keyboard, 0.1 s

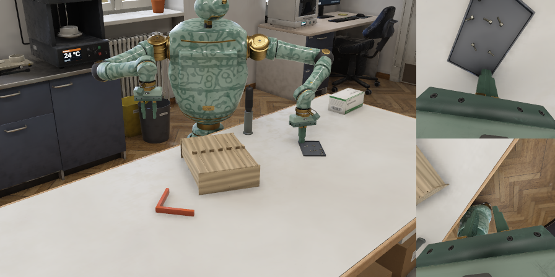R -249 668 1720, 0 100 0, -100 0 -1, 32. L 419 819 1797, 2 100 -6, -96 1 -27, 0. Base. Camera 834, 0 41 91, 100 0 0

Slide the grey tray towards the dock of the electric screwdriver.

L> a6 w4
